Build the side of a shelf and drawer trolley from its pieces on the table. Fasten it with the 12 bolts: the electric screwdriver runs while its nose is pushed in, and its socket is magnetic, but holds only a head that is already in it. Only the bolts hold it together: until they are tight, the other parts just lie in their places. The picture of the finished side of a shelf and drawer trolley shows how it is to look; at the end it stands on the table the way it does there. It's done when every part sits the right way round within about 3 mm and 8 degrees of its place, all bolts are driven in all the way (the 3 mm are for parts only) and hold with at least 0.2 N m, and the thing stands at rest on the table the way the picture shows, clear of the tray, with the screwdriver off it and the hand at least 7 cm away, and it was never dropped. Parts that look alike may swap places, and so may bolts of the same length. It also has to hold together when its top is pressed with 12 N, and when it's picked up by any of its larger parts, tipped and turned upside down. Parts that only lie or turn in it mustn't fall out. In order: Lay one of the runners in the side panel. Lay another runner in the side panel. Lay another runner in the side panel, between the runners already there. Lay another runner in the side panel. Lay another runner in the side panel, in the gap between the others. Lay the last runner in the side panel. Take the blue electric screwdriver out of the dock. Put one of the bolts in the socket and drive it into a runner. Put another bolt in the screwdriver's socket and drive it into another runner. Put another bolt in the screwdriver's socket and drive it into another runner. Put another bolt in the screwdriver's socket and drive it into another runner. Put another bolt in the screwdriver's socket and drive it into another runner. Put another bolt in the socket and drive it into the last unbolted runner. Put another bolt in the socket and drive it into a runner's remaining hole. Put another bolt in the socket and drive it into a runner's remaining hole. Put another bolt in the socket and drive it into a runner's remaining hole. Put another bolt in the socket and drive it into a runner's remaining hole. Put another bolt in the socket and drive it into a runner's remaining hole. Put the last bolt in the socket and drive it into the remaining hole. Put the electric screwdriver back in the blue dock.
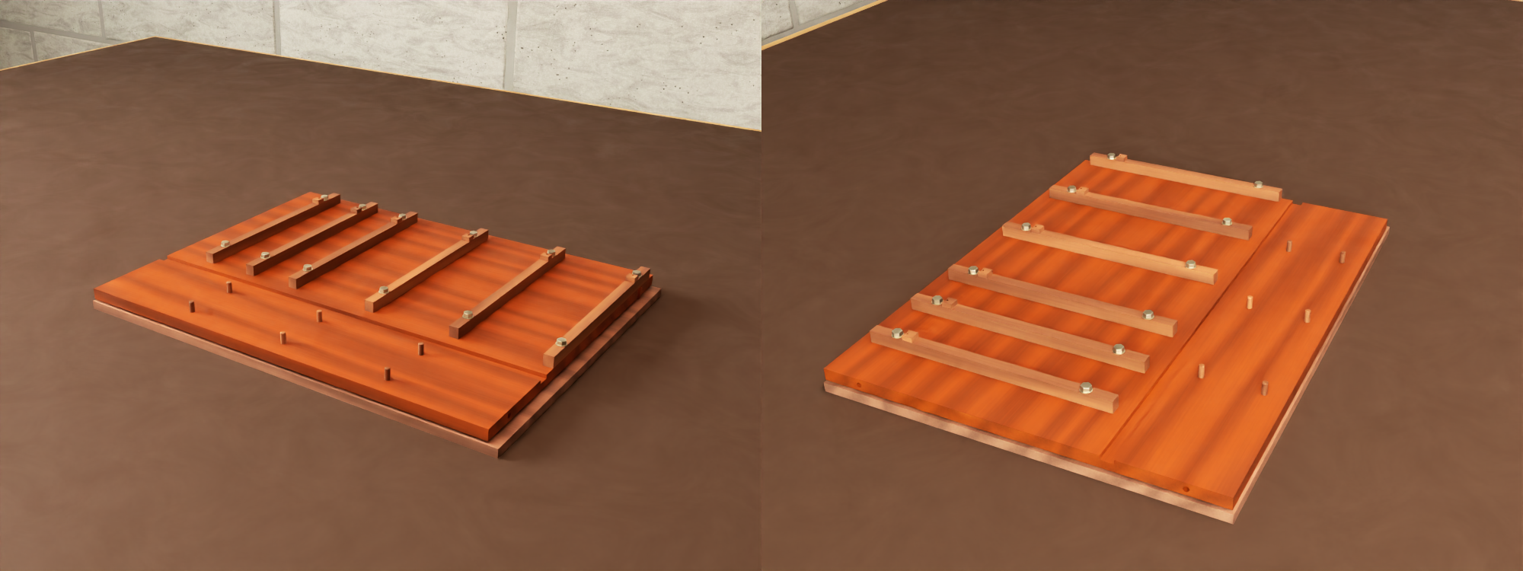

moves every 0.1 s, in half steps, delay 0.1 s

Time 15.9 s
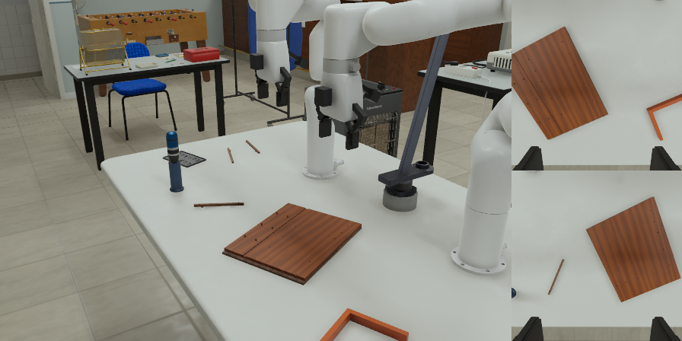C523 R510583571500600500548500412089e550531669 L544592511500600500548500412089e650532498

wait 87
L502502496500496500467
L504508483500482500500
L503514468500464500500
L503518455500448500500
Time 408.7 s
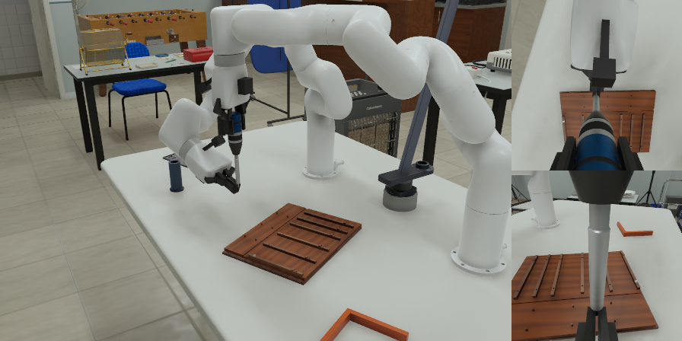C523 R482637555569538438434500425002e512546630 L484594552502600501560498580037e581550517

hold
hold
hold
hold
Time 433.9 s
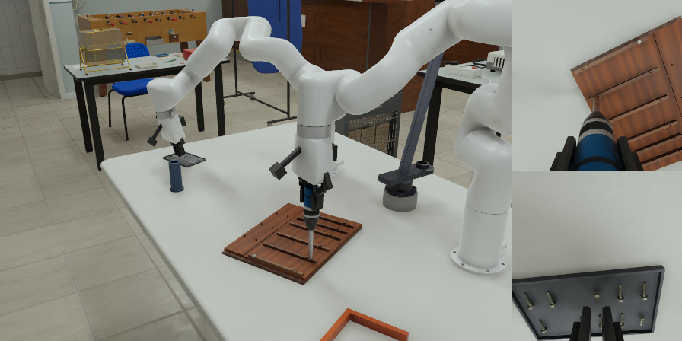C523 R423662694519597516435500576010e498555642 L530625508499600499452500588037e631529509

L506512500
hold
L504514499
hold
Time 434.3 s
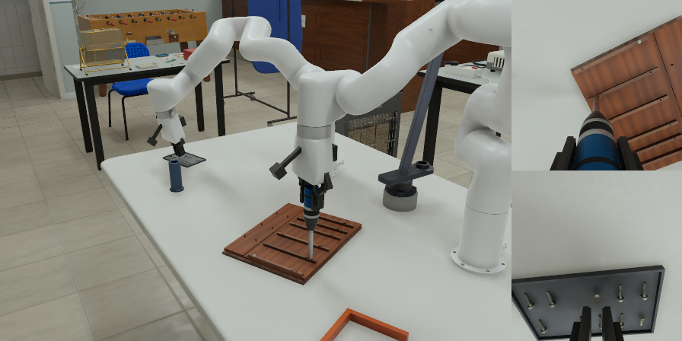C523 R423662694519597516435500576010e498555642 L530626508499600499452500588037e631529509

L503512500
hold
hold
L506512500
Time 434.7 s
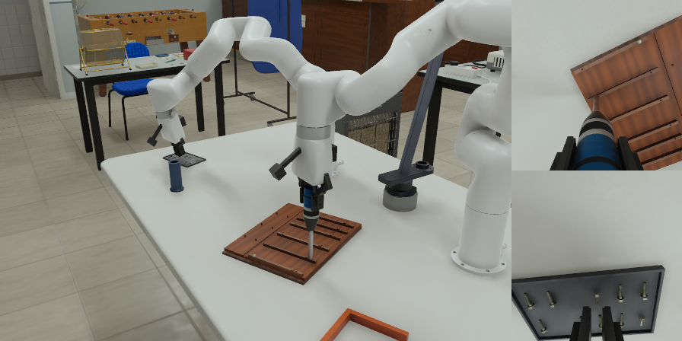C523 R423662694519597516435500576010e498555642 L529626508499600500452500588037e631529509

hold
hold
hold
hold
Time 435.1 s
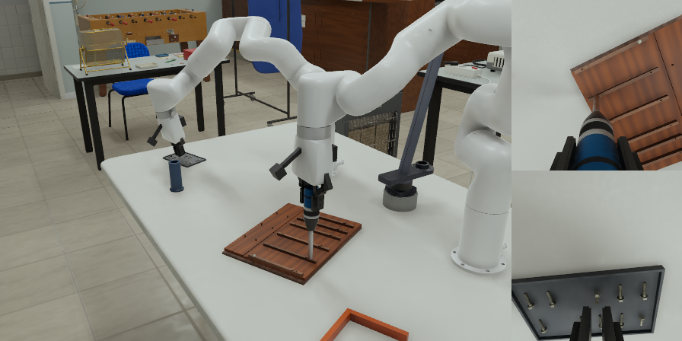C523 R423662694519597516435500576010e498555642 L530626508499600499452500588037e631529509

hold
L503514500
hold
hold
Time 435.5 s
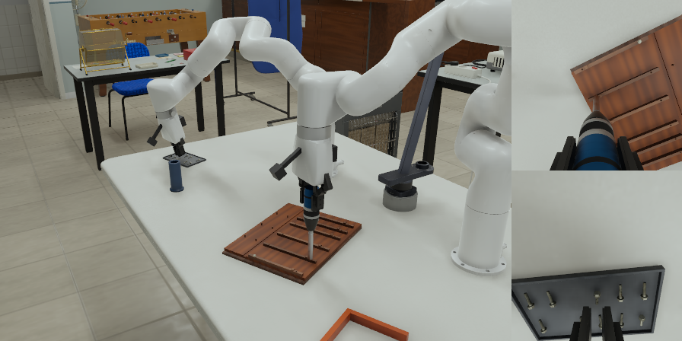C523 R423662694519597516435500576010e498555642 L529626508499600499452500588037e631529509

L506512500
hold
Le497500508
hold
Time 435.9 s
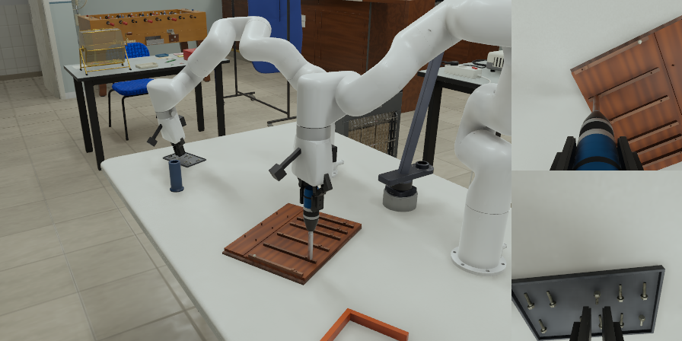C523 R423662694519597516435500576010e498555642 L529626508499600500452500588037e631529509

hold
hold
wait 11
R501502502
R503506503
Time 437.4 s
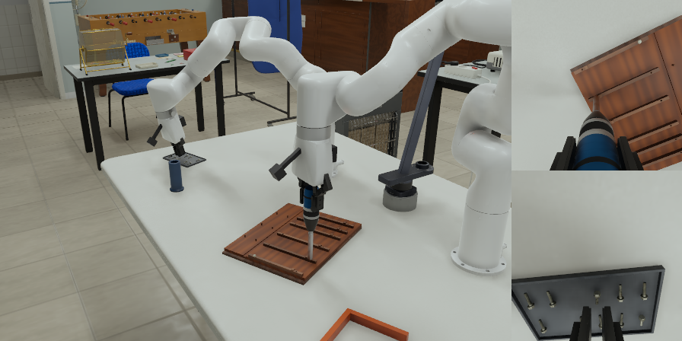C523 R423662694519597516435500576010e498555642 L529626508499600499452500588037e631529510

R503510503
R500512500
R499510498
R500508500
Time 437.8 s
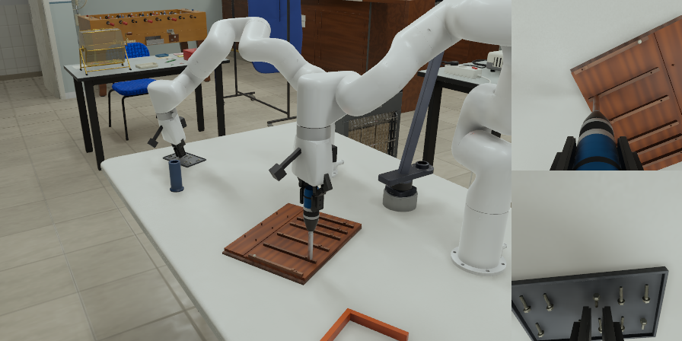C523 R424664694519597516435500576010e497556642 L529626508499600500452500588037e631529510

R501506502
R503506500
R502504499
R500504500
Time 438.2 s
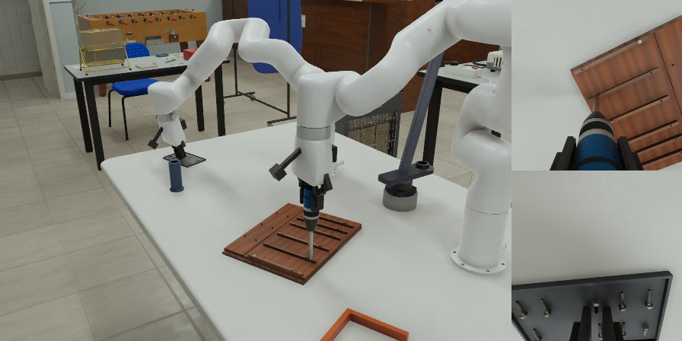C523 R424665694519597516435500576010e497556642 L529626508499600499452500588037e631529510

hold
R500504500
R500500500 L500498500500500500500
hold
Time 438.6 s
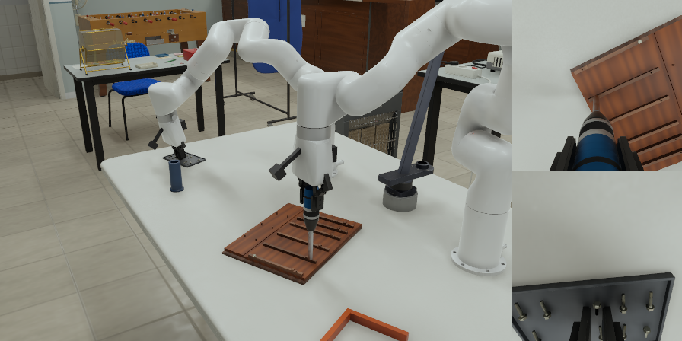C523 R424666694519597516435500576010e497556642 L529626508499600499452500588037e631529510

hold
hold
hold
hold
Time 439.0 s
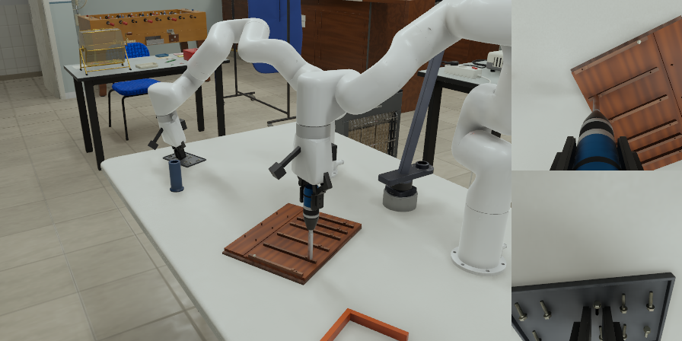C523 R424666694519597516435500576010e497556642 L529625508499600500452500588037e631529510

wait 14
R500500500500500500490
hold
hold
hold
hold
hold
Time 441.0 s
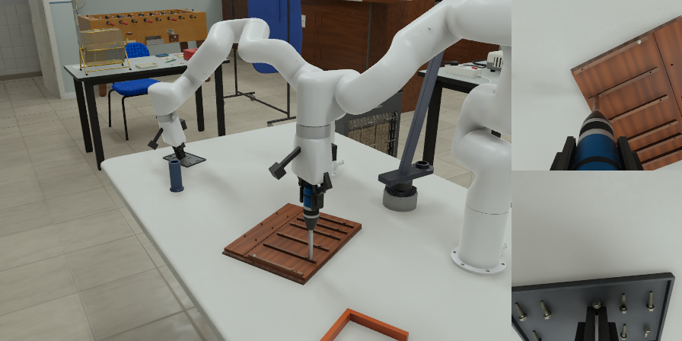C523 R424666694519597516435500576002e497556642 L529625508499600500452500588037e631529510

hold
hold
hold
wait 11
R500486500
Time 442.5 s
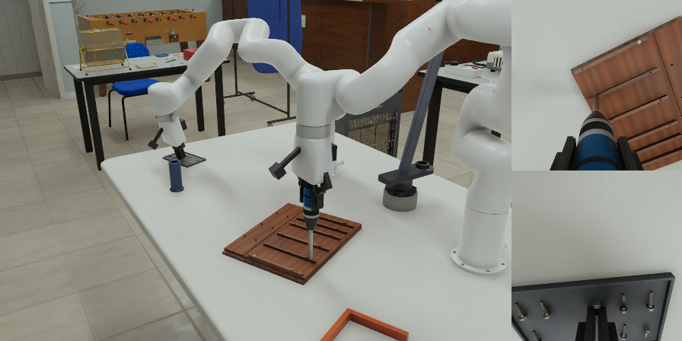C523 R424666694519597516435500576002e497556642 L529625508499600500452500588037e631529510

R500464500
R502444490496494498500
R509438476492488494500
R520434459489482491500
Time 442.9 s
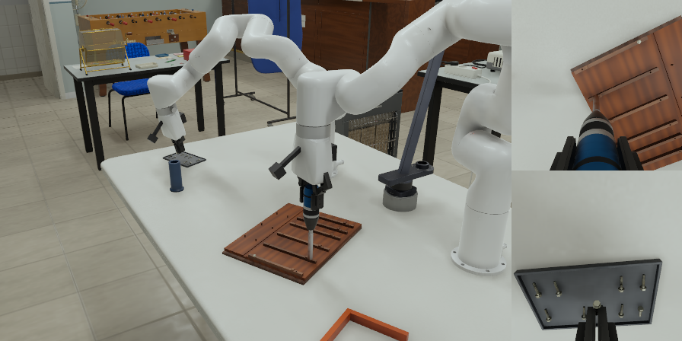C523 R424657693519597515432502574002e499553642 L529625508499600500452500588037e631529510

R526432445485478489500
R531436433482476489500
R533446428482476489500
R535448424481476490500
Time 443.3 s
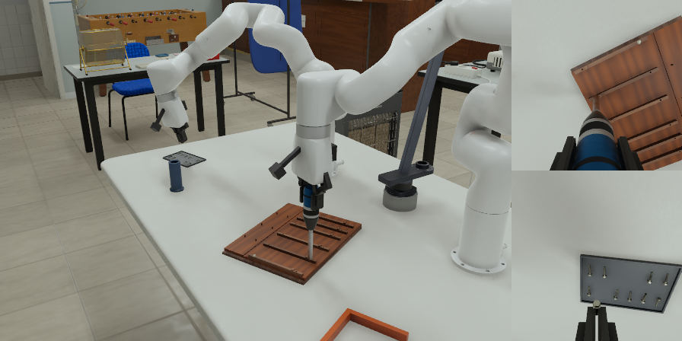C523 R430644681523597508422514561002e508545643 L529625508499600499452500588037e631529510

R536444423481476490500
R538446422481474490500
R539454420481474490500
R539460420479476492500
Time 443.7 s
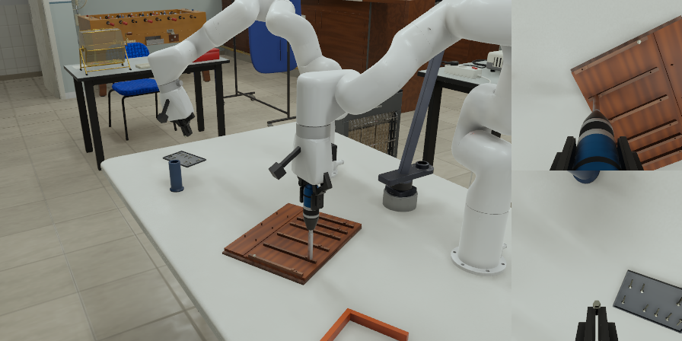C523 R439631663529596499412527540002e520537645 L529625508499600499452500588037e631529510

R535466419478476493500
R538476416478474493500
R544486416481476493500
R544494413479476494500
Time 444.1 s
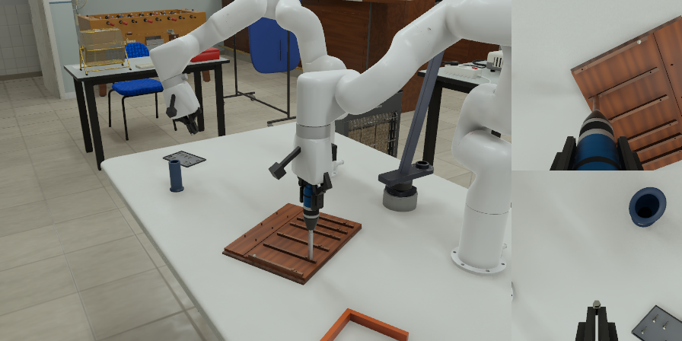C523 R447626645534594490408535519002e527534646 L529625508499600500452500588037e631529510

R544498411478476496500
R545500409478478496500
R544500408479478497500
R544504408477476499500
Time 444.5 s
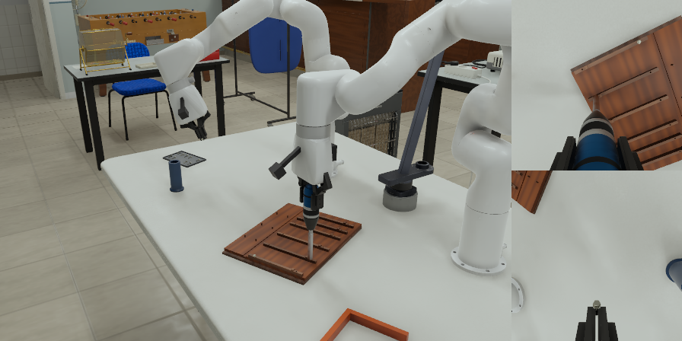C523 R455625628538591482408539500002e531533646 L529625508499600500452500588037e631529510

R541508416477478499500
R539514420477480499500
R539522415477478499500
R540526412476478500500
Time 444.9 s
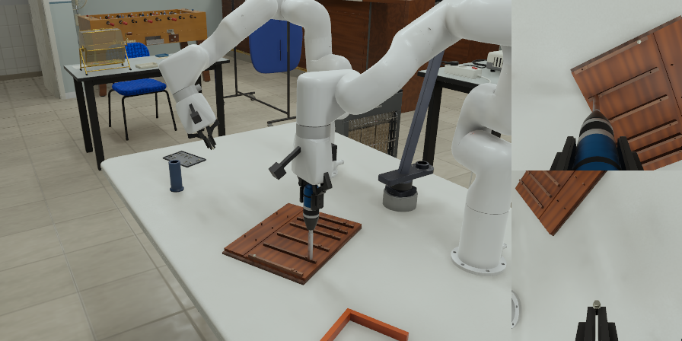C523 R464628610543587475410538478002e534532646 L529625508499600500452500588037e631529510

R539526415474480501500
R539528417474480501500
R539528415474480501500
R541528416476480503500
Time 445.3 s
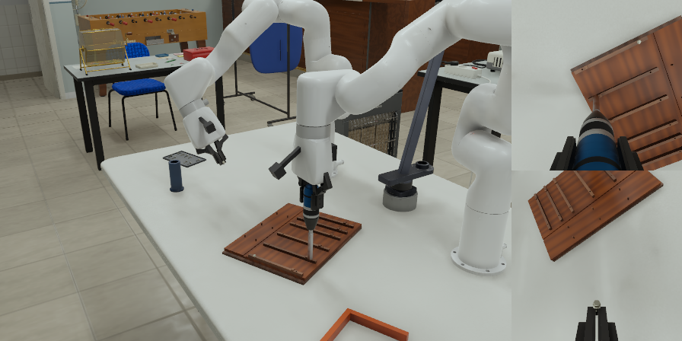C523 R474634589548581466416531455002e532533641 L529625508499600500452500588037e631529510

R544526416476482503500
R547526414474482504500
R543528419474482504500e495508470
R538526419474482504500
